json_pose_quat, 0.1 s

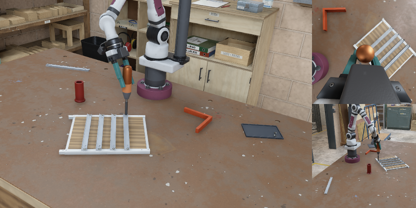R 291 45 163, 8 47 -88, 98 -18 0, 37. Camera 1260 739 690, -77 -44 -46, -52 85 6
{"arm": {"position": [0.291, 0.045, 0.163], "rotation": [0.157, -0.744, -0.622, -0.188], "gripper": 0.037}}

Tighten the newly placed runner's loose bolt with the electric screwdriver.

{"arm": {"position": [0.292, 0.046, 0.163], "rotation": [0.157, -0.744, -0.622, -0.186], "gripper": 0.000}}
